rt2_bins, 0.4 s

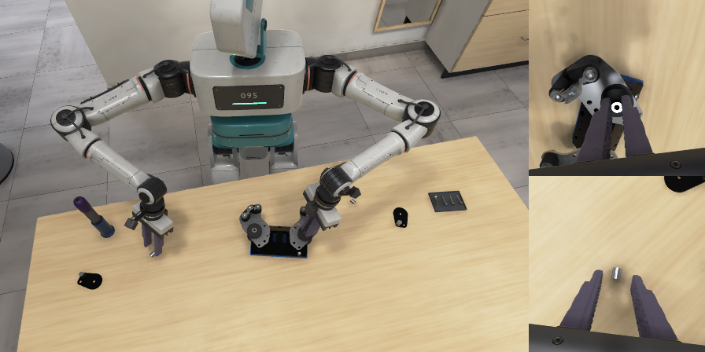R 461 -332 44, 26 -22 -94, -65 -76 0, 40. L 447 167 105, 7 -19 -98, 94 34 0, 14. Base. Camera 892 23 1114, -54 1 -84, 4 100 -1

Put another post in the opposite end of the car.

0 128 128 128 128 128 128 176 129 125 126 160 139 128 255 128 128 128
